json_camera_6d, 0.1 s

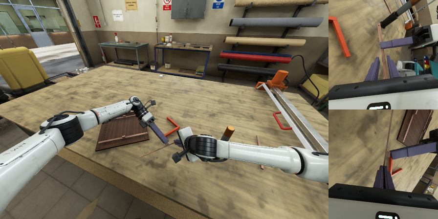R 68 172 583, -23 22 95, -34 -93 13, 3. L 4 164 577, 65 76 -2, 23 -22 -95, 27. Base. Camera 1339, 0 -78 -62
{"right": {"position": [0.068, 0.172, 0.583], "rotation": [-0.910, 0.293, -0.293, -0.343, -0.930, 0.134], "gripper": 0.003}, "left": {"position": [0.004, 0.164, 0.577], "rotation": [0.729, -0.608, 0.315, 0.228, -0.218, -0.949], "gripper": 0.027}, "base": [0.000, 0.000, 0.000]}

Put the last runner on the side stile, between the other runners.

{"right": {"position": [0.068, 0.172, 0.583], "rotation": [-0.910, 0.293, -0.293, -0.343, -0.930, 0.134], "gripper": 0.000}, "left": {"position": [0.007, 0.168, 0.577], "rotation": [0.728, -0.609, 0.315, 0.229, -0.218, -0.949], "gripper": 0.030}, "base": [0.000, 0.000, 0.000]}
